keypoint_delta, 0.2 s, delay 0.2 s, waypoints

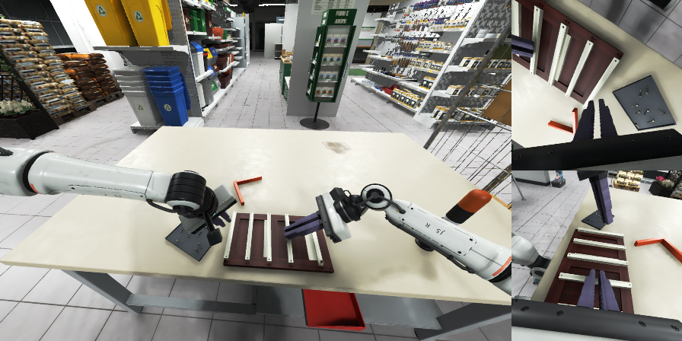R 105 484 306, -75 66 5, 6 0 100, 9. L -99 460 332, 11 91 40, -79 33 -52, 11. Base. Head 4 38. Camera 522, 0 61 79, 100 0 0

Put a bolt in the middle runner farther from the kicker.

R500502500501501494502501503 L453510475467482535466492521 B500500500
